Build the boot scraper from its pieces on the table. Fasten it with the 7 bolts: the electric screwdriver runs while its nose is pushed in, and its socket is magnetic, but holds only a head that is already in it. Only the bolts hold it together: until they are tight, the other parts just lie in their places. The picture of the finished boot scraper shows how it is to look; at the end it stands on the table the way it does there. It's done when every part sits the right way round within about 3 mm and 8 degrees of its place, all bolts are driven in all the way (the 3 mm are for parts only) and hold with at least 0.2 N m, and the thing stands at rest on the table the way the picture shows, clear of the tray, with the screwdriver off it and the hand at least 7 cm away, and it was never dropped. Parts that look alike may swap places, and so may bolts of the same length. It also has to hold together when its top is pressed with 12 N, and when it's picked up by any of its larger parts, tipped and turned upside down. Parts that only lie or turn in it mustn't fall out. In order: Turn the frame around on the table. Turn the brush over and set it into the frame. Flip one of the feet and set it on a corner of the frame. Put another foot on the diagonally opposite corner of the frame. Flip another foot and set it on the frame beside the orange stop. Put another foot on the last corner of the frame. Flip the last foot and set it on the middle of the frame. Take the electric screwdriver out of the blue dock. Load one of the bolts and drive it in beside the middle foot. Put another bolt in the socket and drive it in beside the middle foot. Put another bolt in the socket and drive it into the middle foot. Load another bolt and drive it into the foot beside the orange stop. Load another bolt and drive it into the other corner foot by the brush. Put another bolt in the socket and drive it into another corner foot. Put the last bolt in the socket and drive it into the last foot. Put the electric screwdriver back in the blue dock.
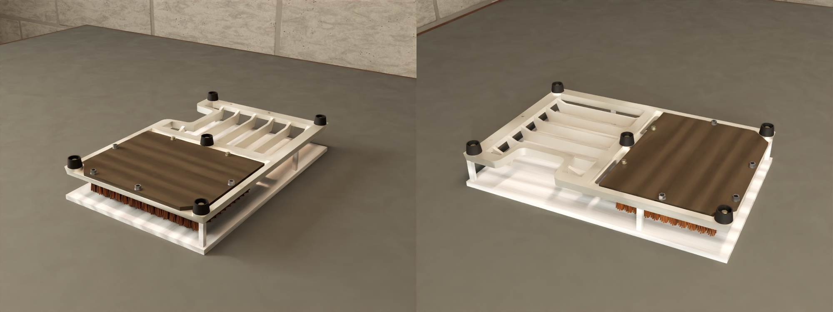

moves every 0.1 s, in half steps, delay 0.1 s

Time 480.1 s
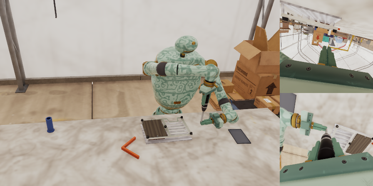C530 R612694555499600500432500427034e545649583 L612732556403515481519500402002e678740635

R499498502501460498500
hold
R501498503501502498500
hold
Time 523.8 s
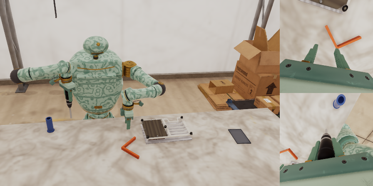C530 R392698562501600500430500571034e320661570 L492727537500600500520500402050e541687588

R399474491
R405478493
R413484494
R434492495
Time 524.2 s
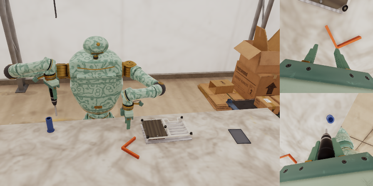C530 R371694560501600500430500571034e306664586 L492727537500600500520500402050e541687588

R456500497
R479506499
R494508500
R498506499
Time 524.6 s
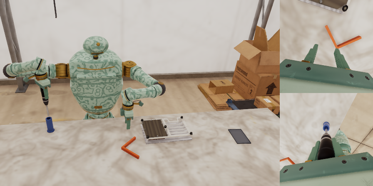C530 R363695559500600500430500571034e303666591 L492727537500600500520500402050e541687588

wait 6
R501498503
hold
hold
hold
